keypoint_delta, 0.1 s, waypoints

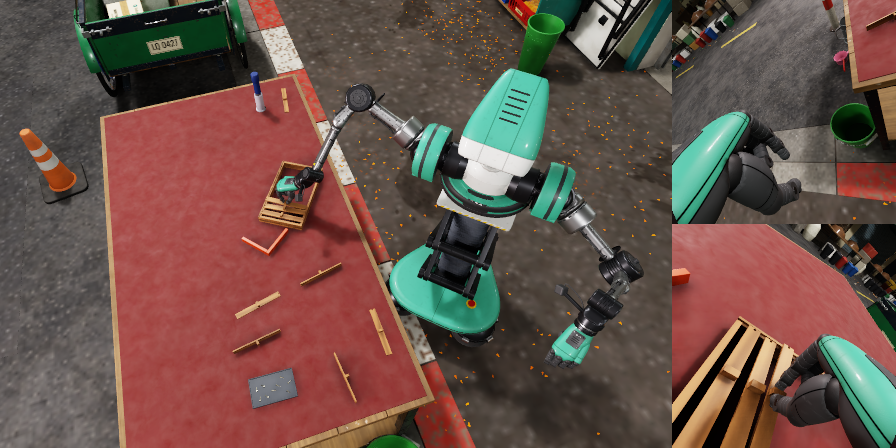R -233 1530 1162, -10 99 2, -95 -10 30, 0, tips 15 37 125, 16 55 126, 7 45 64, -10 42 57, -21 41 52. L 582 1318 446, -1 100 0, 67 0 74, 14, tips 15 -26 124, 15 -67 126, 7 -43 75, -10 -40 66, -21 -39 59. Base. Camera 1579, -1 83 56, 100 2 0

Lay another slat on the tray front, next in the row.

R503500500506501498498500500t501509497i501493497m500500500r500500500l501500500 L501500500498501498498500499t500500500i500500499m500500500r500500500l500500500 B500500500
